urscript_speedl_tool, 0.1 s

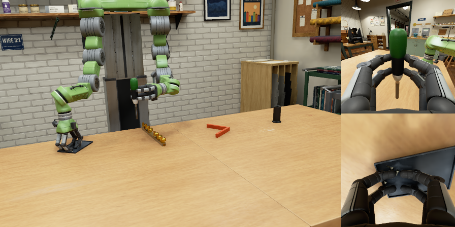R -482 482 1287, 4 100 -3, 47 0 88, 6, tips 18 -11 129, 18 11 129, -18 12 131, -18 -12 131. L -171 243 1339, -66 -1 -75, -75 1 66, 21, tips 19 18 145, 18 -19 145, -18 -19 145, -18 18 145. Base. Camera 1242, -1 25 97, 100 5 0

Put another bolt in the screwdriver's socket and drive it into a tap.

speedl(in_tool([0.000, 0.000, 0.000, 0.00, 0.00, 0.00]), a=5) # right
rq_move(234) # right
set_thumb([0.000, -0.010, 0.009]) # right
set_index([0.000, 0.009, 0.009]) # right
set_middle([0.000, 0.000, 0.000]) # right
set_ring([0.000, 0.000, 0.000]) # right
speedl(in_tool([0.000, 0.000, 0.000, 0.00, 0.00, 0.00]), a=5) # left
rq_move(242) # left
set_thumb([0.000, 0.000, 0.000]) # left
set_index([0.000, 0.000, 0.000]) # left
set_middle([0.000, 0.000, 0.000]) # left
set_ring([0.000, 0.000, 0.000]) # left
set_base([0.000, 0.000, 0.00])
